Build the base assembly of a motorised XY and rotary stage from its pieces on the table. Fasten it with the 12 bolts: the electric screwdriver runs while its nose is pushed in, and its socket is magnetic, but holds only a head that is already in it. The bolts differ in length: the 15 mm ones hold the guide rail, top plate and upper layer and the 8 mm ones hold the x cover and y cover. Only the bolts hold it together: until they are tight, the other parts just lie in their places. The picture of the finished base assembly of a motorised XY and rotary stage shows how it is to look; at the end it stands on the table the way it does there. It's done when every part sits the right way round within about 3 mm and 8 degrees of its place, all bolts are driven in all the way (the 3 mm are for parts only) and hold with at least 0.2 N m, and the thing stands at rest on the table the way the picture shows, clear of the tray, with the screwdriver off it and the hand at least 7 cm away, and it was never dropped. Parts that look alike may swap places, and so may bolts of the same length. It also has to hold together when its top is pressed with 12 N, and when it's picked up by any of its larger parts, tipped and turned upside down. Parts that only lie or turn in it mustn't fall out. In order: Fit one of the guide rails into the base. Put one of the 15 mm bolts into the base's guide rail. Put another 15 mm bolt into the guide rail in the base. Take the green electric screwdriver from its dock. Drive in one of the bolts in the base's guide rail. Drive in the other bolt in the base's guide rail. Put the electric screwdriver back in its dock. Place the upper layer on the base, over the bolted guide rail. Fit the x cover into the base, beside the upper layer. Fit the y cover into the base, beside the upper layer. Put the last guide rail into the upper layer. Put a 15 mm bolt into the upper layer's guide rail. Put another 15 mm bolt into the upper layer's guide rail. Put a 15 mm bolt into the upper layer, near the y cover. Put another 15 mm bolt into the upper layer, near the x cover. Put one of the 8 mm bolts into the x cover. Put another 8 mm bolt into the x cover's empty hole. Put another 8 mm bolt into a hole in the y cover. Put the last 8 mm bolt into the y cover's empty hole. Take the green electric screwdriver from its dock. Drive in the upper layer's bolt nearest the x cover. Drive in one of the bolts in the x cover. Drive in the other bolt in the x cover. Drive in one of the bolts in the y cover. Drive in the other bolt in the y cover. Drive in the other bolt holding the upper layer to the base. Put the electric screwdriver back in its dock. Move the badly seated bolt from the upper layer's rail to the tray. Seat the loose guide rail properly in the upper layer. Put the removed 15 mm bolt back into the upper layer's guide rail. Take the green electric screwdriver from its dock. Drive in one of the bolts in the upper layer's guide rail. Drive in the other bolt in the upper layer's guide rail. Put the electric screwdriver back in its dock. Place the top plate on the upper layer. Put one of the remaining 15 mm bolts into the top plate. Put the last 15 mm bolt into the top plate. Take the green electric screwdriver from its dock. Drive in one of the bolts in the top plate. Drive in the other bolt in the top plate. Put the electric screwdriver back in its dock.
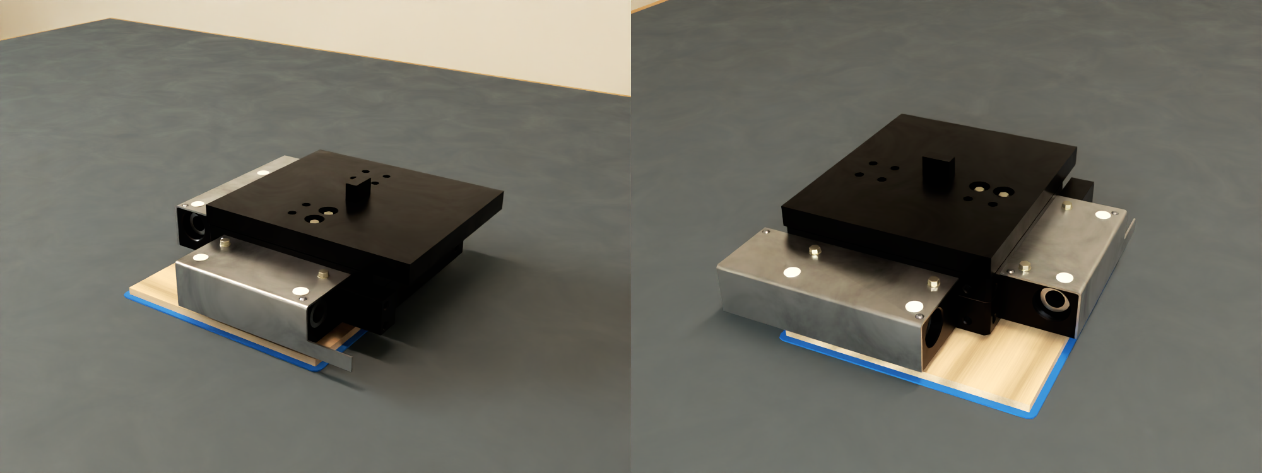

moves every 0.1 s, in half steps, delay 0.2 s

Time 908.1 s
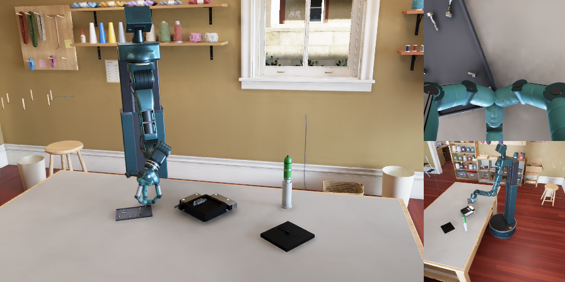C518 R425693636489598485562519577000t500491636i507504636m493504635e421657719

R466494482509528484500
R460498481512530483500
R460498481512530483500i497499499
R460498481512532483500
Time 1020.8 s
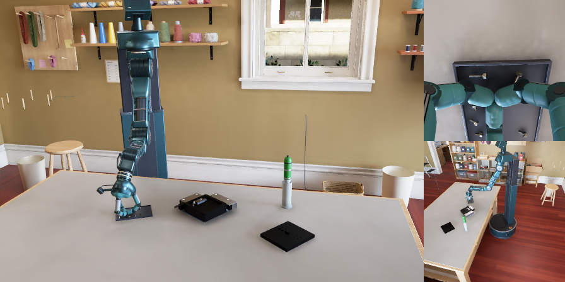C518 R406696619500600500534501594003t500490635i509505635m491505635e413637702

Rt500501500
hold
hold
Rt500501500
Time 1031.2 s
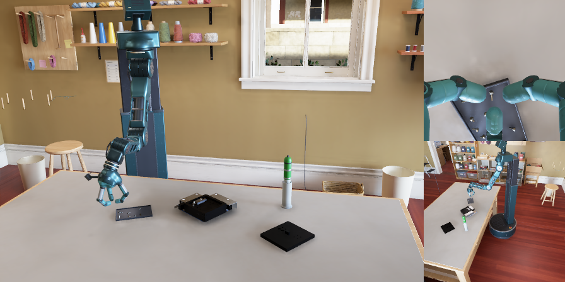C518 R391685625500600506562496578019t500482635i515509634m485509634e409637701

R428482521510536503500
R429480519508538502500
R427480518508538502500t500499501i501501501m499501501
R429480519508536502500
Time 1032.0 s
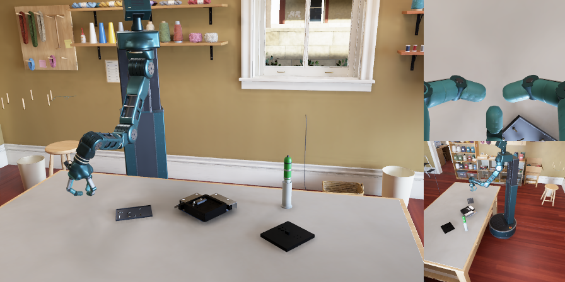C518 R361677634505599516593490536021t500481636i517510636m484509636e397630693

R472492508504514501500
R488496504
hold
R500500500
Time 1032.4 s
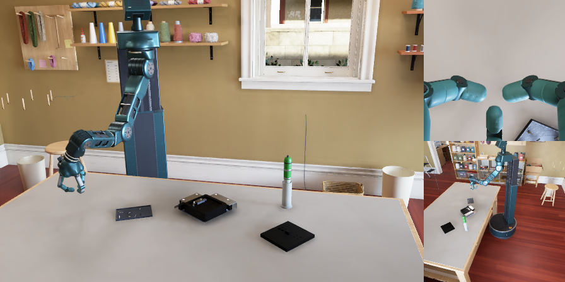C518 R353675636506598518597490522021t500481636i516509636m484509636e392626690

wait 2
R503500499 B498500504
R509500497500498500500 B493500512
R524498491500496500500 B485500524
R537498489500492500500 B478499536
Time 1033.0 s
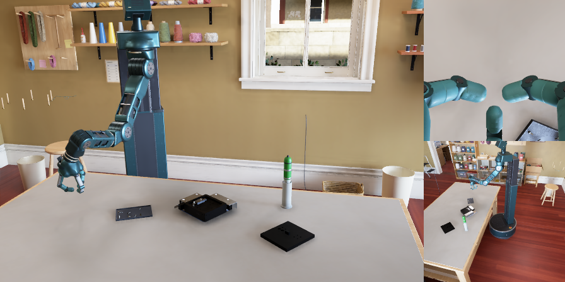C518 R353675636506598518597490522021t500481636i516509636m484509636e392626690

R546498489500490500500 B471499547
R551498490500490500500 B465498556
R548498490500490500500 B460498564
R543500494498490499500 B456497572
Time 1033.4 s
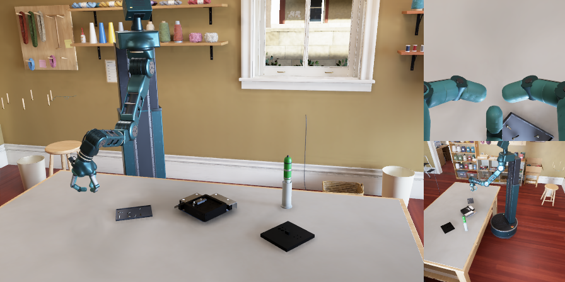C518 R369675637503598519593490536021t500481636i516509636m484509636e399626696

R537500500498492499500 B452497577
R532500501500494500500 B449496582
R525498503500496500500 B448496583
R516498502500496500500 B448496584
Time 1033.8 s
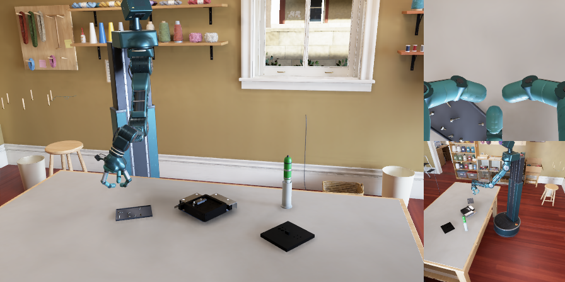C518 R398675649498598519580490559021t500481636i516509636m484509636e410627713

R507500501 B449496582
R500500497 B450496580
R492502497502502499500 B453496575
R484500492500504500500 B457497568
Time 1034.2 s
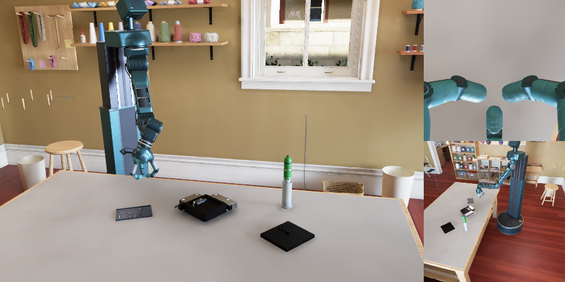C518 R421675671493598518562491578021t500481636i516509636m484509636e416628736

R478500489500504500500 B461497561
R471500483500506500500 B467498551
R468502479500508500500 B473498542
R463502476500510500500 B480499531
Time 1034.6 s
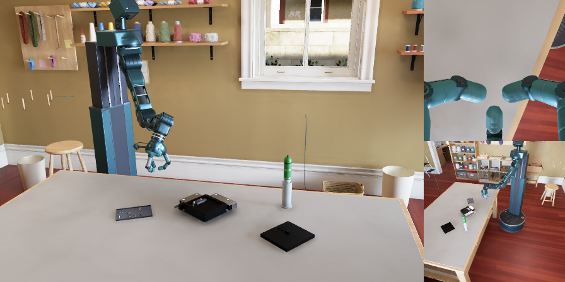C518 R430675691490598516547491588021t500481636i516509636m484509636e413627754

R462502476500510500500 B487499521
R458502475500510500500 B495499510
R459502477500510500500 B504499504
R467502480500508500500 B515499501
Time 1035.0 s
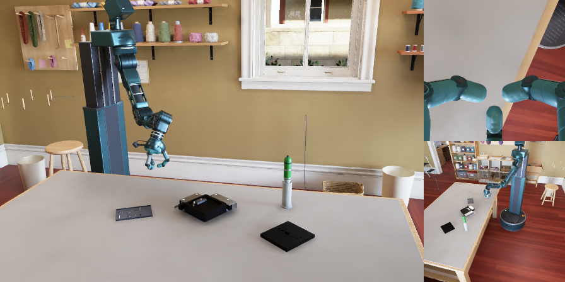C518 R426675697489598516544490589021t500481636i516509636m484509636e408627760

R481502487 B527499502
B538500504
R506502499 B548500506
R510502502 B556500504
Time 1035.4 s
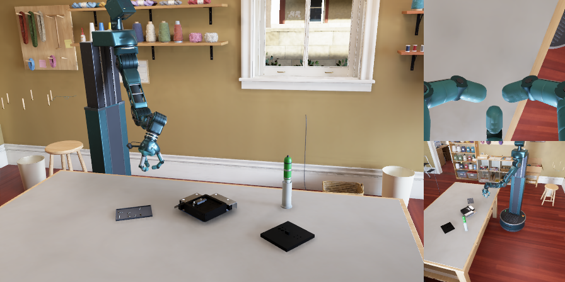C518 R422675691491598516549490587021t500481636i516509636m484509636e409626755

R503502501 B563500503
B568500503
B570500502
R499500498 B570500502
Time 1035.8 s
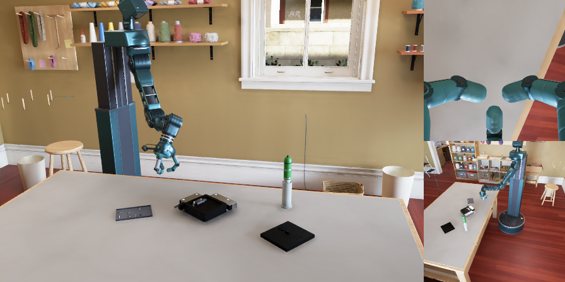C518 R443675681490598516548491587021t500481636i516509636m484509636e429626746

R500498500500502500500 B569500502
B565501502
R498500501 B559501502
B551501501
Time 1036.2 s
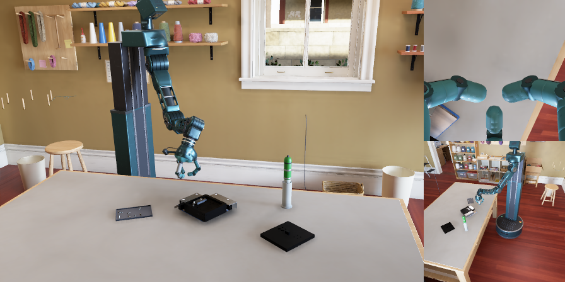C518 R468675667490598516549490587021t500481636i516509636m484509636e454626732

R493498499 B542500499
B531500499
B519500500
B508500500
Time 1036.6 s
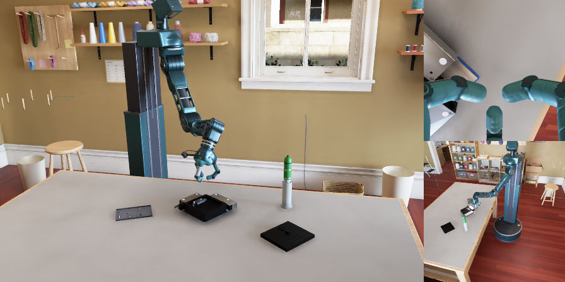C518 R488675657490598516549491587021t500481636i516509636m484509636e473626722

R492498501 B504500492
R481498497500504500500 B506500481
R468500488500508500500 B510500469
R460502481500510500500 B515500459
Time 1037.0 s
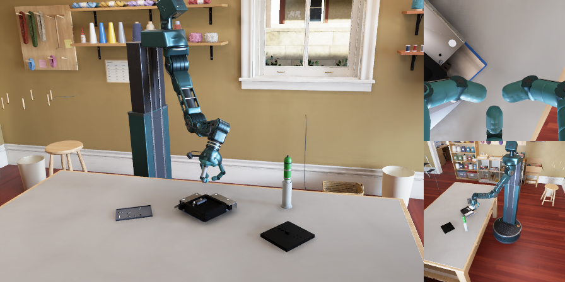C518 R492675655490598516549491587021t500481636i516509636m484509636e478626720

R457502481500510500500 B519500448
R456500485500510500500 B523499439
R457500490500510500500 B526499431
R461500494500508500500 B528498426
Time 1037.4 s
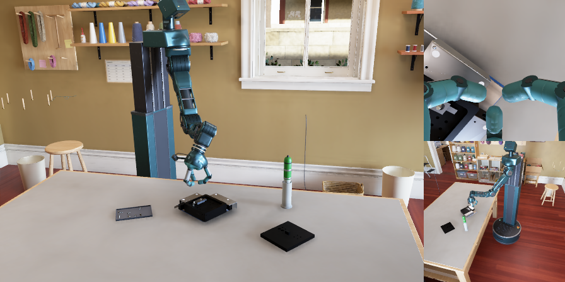C518 R475675645493598518563491577021t500481636i516509636m484509636e473626711

R470500497500506500500 B530498422
R475500497500506500500 B531498418
R482500501 B532498417
R487500502500502500500 B531498416
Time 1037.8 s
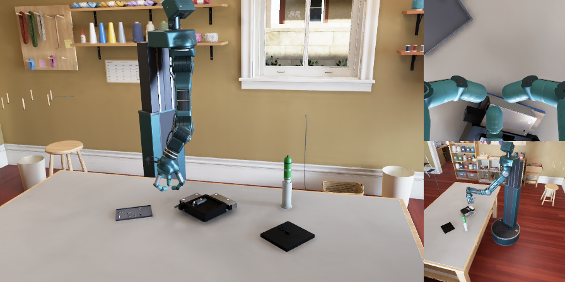C518 R448675633498598519581490558021t500481636i516509636m484509636e463625698

R493500502 B531498418
R500500500 B529498423
R508500498500498500500 B528498428
R518500494500496500500 B525498435
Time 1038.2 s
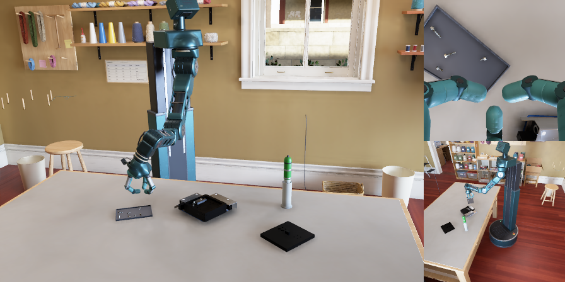C518 R421675628503598519593490535021t500481636i516509636m484509636e453625687

R524500490500494500500 B522499444
R530500488500494500500 B517499454
R535498485500492500500 B514499464
R539498483500490500500 B509500475
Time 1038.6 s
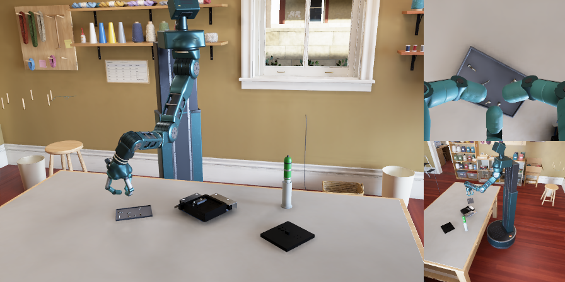C518 R404675626507598518598490519021t500481636i516509636m484509636e445625679

R542498479500490500500 B505500487
R545500480500490500500
R539498484500490500500
R529500489
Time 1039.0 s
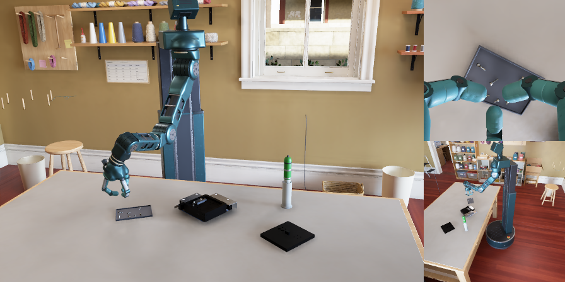C518 R404675623507598518598490518021t500481636i516509636m484509636e445625675

R517500493500496500500
R510500497
R503500499
hold
